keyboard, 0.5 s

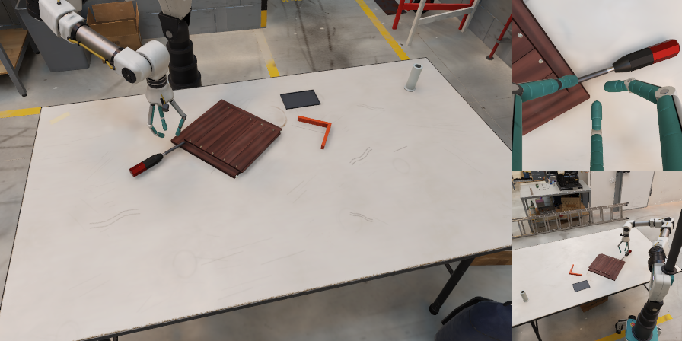R -295 915 966, -3 100 1, -99 -3 13, 35, tips 0 -36 200, 16 9 198, -16 9 198. Base. Camera 1783, 1 76 66, 100 -1 0

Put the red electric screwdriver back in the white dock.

> a47 f5 s34 k1 e29 l1 z37 thumb 0 -13 3 index 26 15 5 middle -26 15 5
